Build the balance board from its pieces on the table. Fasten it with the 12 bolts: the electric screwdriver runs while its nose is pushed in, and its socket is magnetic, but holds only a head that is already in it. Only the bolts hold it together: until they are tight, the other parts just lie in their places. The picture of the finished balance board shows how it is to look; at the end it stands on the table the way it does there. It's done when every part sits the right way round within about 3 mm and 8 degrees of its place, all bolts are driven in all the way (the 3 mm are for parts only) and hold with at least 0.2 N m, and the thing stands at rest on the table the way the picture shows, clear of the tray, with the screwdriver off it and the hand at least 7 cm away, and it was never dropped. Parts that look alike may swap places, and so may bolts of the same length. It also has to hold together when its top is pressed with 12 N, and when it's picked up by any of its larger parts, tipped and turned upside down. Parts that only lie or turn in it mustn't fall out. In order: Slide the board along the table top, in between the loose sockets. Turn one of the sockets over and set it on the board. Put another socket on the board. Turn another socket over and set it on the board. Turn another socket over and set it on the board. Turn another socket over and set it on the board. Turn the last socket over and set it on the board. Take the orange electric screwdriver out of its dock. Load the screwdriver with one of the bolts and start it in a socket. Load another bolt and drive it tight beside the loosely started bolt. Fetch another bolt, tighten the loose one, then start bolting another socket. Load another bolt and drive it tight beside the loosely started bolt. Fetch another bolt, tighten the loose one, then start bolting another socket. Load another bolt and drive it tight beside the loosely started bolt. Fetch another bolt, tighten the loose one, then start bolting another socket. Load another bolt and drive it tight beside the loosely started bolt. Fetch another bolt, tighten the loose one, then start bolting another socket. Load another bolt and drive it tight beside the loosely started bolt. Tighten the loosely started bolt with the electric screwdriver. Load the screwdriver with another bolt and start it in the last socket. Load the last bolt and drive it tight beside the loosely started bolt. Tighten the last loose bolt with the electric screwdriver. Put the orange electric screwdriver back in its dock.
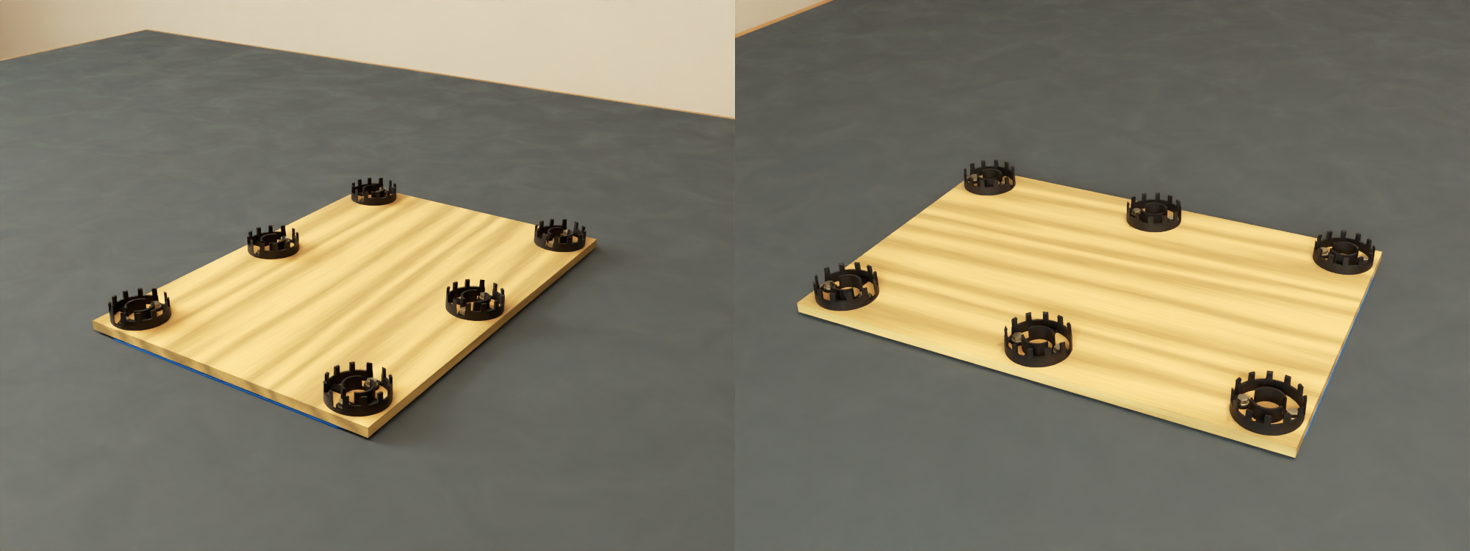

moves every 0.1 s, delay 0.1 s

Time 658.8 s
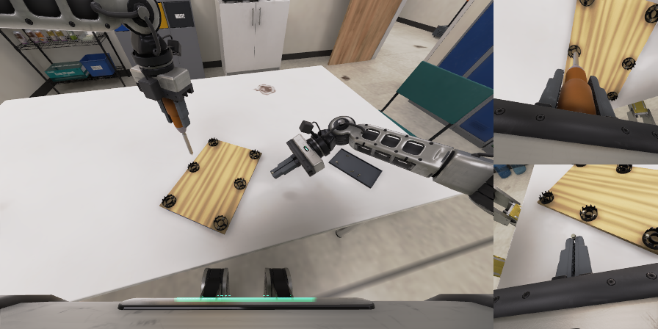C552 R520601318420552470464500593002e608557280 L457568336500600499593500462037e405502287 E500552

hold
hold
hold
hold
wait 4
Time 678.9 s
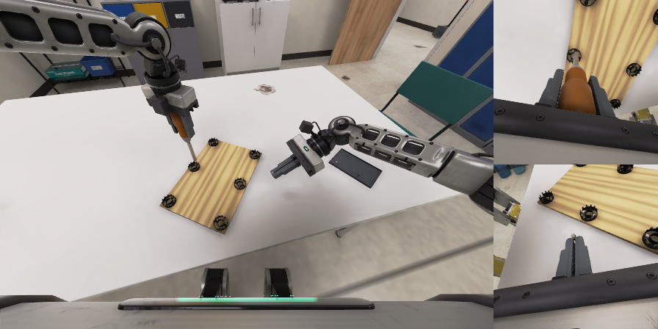C552 R520601318420552470464500593002e608557280 L457578336500600499593499462037e405506290 E500552

hold
hold
hold
hold
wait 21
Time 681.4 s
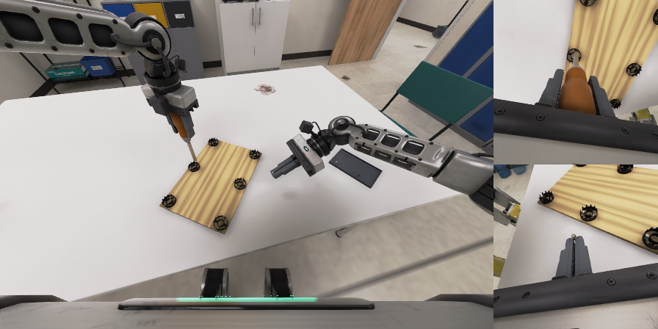C552 R520601318420552470464500593002e608557280 L457578336500600499593499462037e405506290 E500552

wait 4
L500500500
L500501500
L500503500
L500505500
L500505500
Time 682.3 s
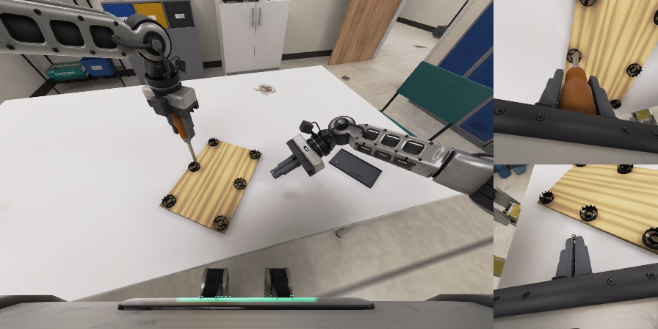C552 R520601318420552470464500593002e608557280 L457579336500600499593499462037e405506290 E500552

L500504500
L500503500
L500502500
L500501500
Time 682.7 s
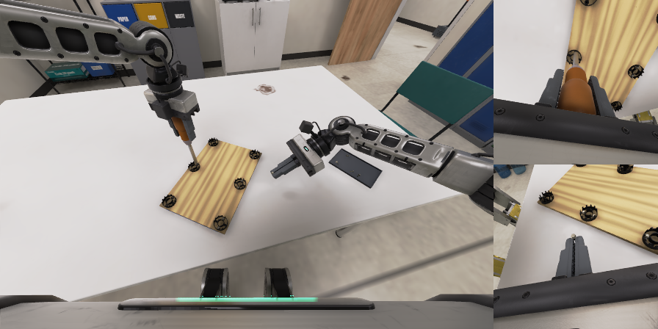C552 R520601318420552470464500593002e608557280 L457581336500600499593499462037e406507290 E500552

hold
L500500500
hold
L500500499
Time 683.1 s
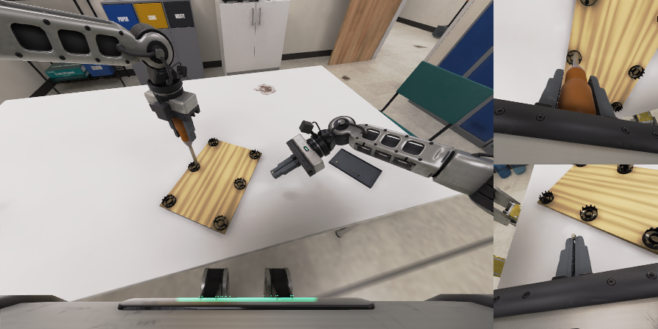C552 R520601318420552470464500593002e608557280 L457582336500600499593499462037e406507290 E500552

hold
hold
hold
L500500500
L500500501
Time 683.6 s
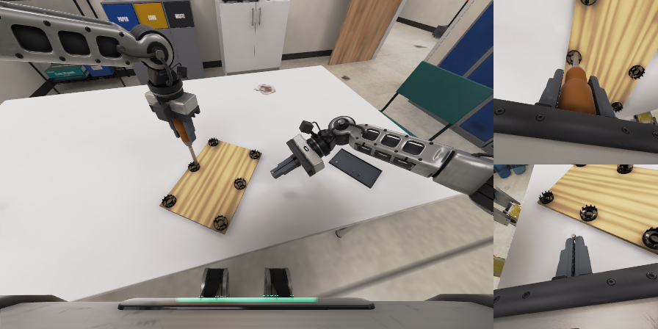C552 R520601318420552470464500593002e608557280 L457582336500600499593499462037e405507290 E500552

hold
hold
hold
hold
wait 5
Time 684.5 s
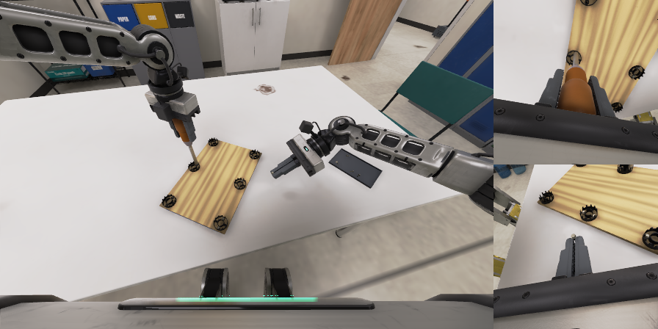C552 R520601318420552470464500593002e608557280 L457582336500600499593499462037e406508290 E500552

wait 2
L500500501
hold
L501500501
L501500502
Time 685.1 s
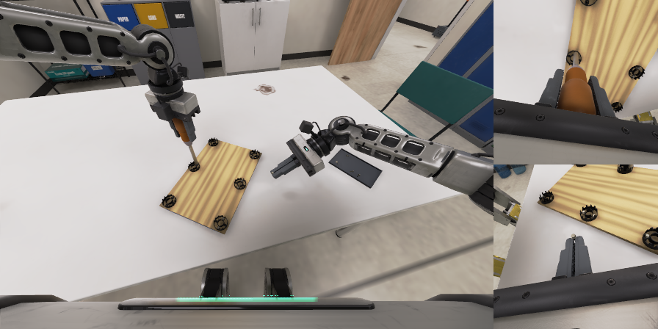C552 R520601318420552470464500593002e608557280 L457582337500600499593499462037e406508291 E500552

L501500502
hold
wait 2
L501501500
hold
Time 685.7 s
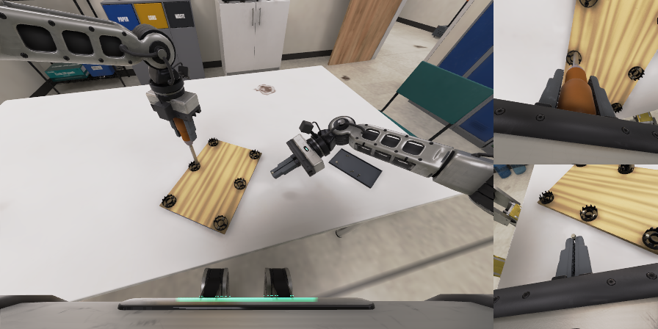C552 R520601318420552470464500593002e608557280 L457582337500600499593500462037e406508291 E500552

hold
L500501500
hold
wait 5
L500500500
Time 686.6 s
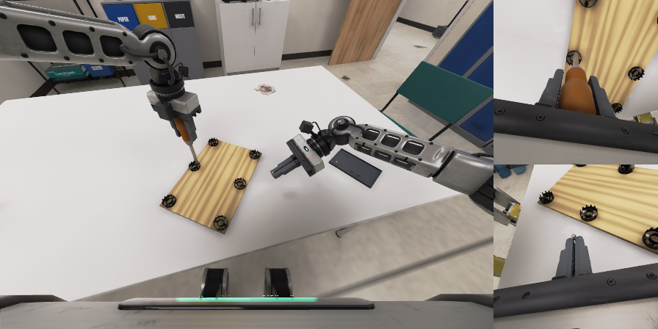C552 R520601318420552470464500593002e608557280 L458582337500600499593500462037e406508291 E500552

L500499500
L500498500
hold
L500499500
